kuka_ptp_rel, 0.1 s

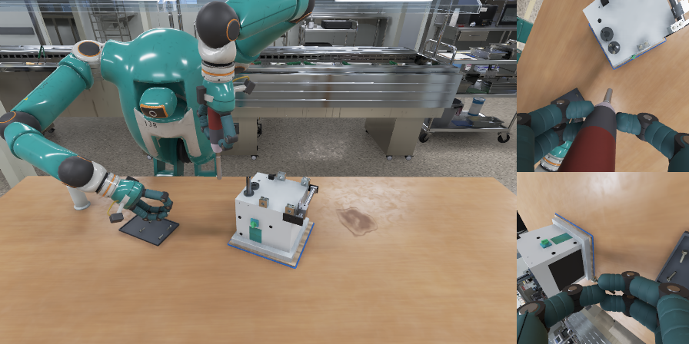R joints 74 36 -63 83 -71 52 -38, 470 84 107, -15 76 -63, -21 -65 -73, 0, tips 0 -6 128, 12 4 129, -12 4 130. L joints 134 67 -114 87 -49 84 68, 493 233 324, -12 -8 -99, 83 54 -15, 21, tips 0 20 129, 12 -17 130, -12 -21 129. Torso joints 460. Base. Camera 1057 323 607, -84 0 -54, 0 100 0

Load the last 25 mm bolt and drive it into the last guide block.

R: PTP_REL {A1 -1.80, A2 -2.99, A3 3.49, A4 -3.53, A5 2.21, A6 0.97, A7 -11.62}
L: PTP_REL {A1 -0.33, A2 -1.69, A3 0.49, A4 -0.97, A5 0.29, A6 -0.26, A7 0.72}
L: GRIP(6.1)
